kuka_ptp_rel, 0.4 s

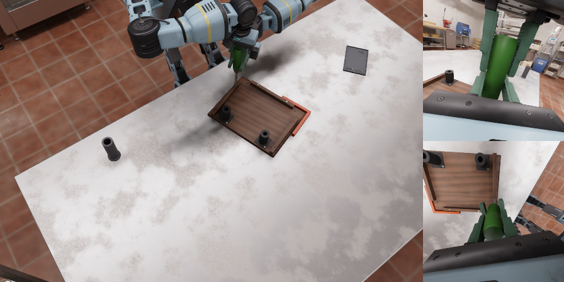R joints 131 28 -90 107 -79 93 -44, 458 -90 980, 0 0 -100, -84 -55 0, 33. L joints 100 27 -100 120 -33 -39 -79, 467 -104 944, 54 -84 -1, -84 -54 0, 33. Torso joints 374. Base. Camera 1117 -696 1961, -39 29 -88, 59 81 1

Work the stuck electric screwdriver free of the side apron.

R: PTP_REL {A1 0.19, A2 0.72, A3 0.09, A4 1.55, A5 -0.76, A6 -0.48, A7 0.81}
R: GRIP(0.1)
L: PTP_REL {A1 0.20, A2 -0.28, A3 -0.45, A4 0.39, A5 0.08, A6 -0.78, A7 -0.86}
L: GRIP(0.0)
